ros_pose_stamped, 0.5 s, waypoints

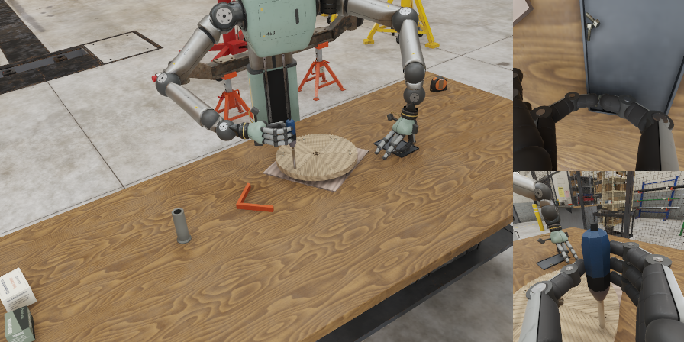R 605 -150 955, 50 87 0, 87 -50 2, 25, tips 0 -23 145, 23 20 147, 0 19 146, -23 19 146. L 623 274 767, 3 -23 -97, -21 95 -23, 1, tips 0 11 129, 23 -93 136, 0 -8 131, -23 -95 136. Base. Camera 2112 -591 1801, -83 17 -53, 27 96 -11
right_pose: {position: {x: 0.6053, y: -0.1499, z: 0.9555}, orientation: {x: -0.607, y: -0.360, z: -0.616, w: 0.350}}
right_gripper: {position: 0.0247}
right_thumb: {thumb_x: 0.0000, thumb_y: -0.0231, thumb_z: 0.1448}
right_index: {index_x: 0.0230, index_y: 0.0197, index_z: 0.1466}
right_middle: {middle_x: 0.0000, middle_y: 0.0194, middle_z: 0.1460}
right_ring: {ring_x: -0.0230, ring_y: 0.0191, ring_z: 0.1459}
left_pose: {position: {x: 0.6228, y: 0.2741, z: 0.7667}, orientation: {x: -0.109, y: 0.987, z: -0.115, w: 0.003}}
left_gripper: {position: 0.0010}
left_thumb: {thumb_x: 0.0000, thumb_y: 0.0109, thumb_z: 0.1288}
left_index: {index_x: 0.0230, index_y: -0.0934, index_z: 0.1362}
left_middle: {middle_x: 0.0000, middle_y: -0.0078, middle_z: 0.1309}
left_ring: {ring_x: -0.0230, ring_y: -0.0946, ring_z: 0.1358}
base: {forward: 0.0000, left: 0.0000, turn_left: 0.000}

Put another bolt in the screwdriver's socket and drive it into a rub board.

right_pose: {position: {x: 0.6047, y: -0.1504, z: 0.9482}, orientation: {x: -0.611, y: -0.360, z: -0.613, w: 0.349}}
right_gripper: {position: 0.0101}
right_thumb: {thumb_x: 0.0000, thumb_y: 0.0080, thumb_z: 0.1307}
right_index: {index_x: 0.0230, index_y: 0.0023, index_z: 0.1404}
right_middle: {middle_x: 0.0000, middle_y: 0.0013, middle_z: 0.1390}
right_ring: {ring_x: -0.0230, ring_y: 0.0000, ring_z: 0.1386}
left_pose: {position: {x: 0.6060, y: 0.2870, z: 0.7648}, orientation: {x: -0.109, y: 0.990, z: -0.088, w: 0.001}}
left_gripper: {position: 0.0005}
left_thumb: {thumb_x: 0.0000, thumb_y: 0.0097, thumb_z: 0.1280}
left_index: {index_x: 0.0230, index_y: -0.0914, index_z: 0.1374}
left_middle: {middle_x: 0.0000, middle_y: -0.0057, middle_z: 0.1299}
left_ring: {ring_x: -0.0230, ring_y: -0.0918, ring_z: 0.1373}
base: {forward: 0.0001, left: -0.0001, turn_left: 0.000}
